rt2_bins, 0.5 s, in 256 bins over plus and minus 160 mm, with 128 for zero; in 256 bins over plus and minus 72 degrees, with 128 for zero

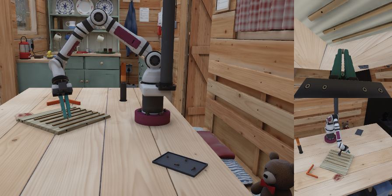R 376 113 826, -24 55 -80, -94 -33 5, 6. Camera 188 1221 1149, -13 -97 -22, -99 12 2

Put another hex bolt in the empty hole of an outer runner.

0 134 118 114 133 126 126 255
